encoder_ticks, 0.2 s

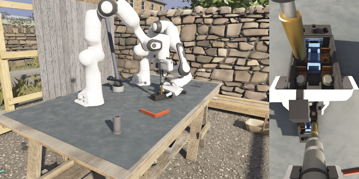R joints 19 3 25 135 -2 42 -16, 424 -12 206, 1 0 -100, 88 -47 1, 31. L joints 23 35 0 127 78 66 20, 427 34 39, -41 -80 -44, -89 45 0, 60. Camera 1057 -1378 490, -52 81 -27, 84 54 2
2260,2086,2334,3587,2023,2525,1861,31,2315,2448,2050,3491,2938,2801,2272,60

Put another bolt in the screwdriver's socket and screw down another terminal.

2261,2087,2334,3588,2019,2524,1866,0,2315,2448,2050,3491,2937,2801,2272,51
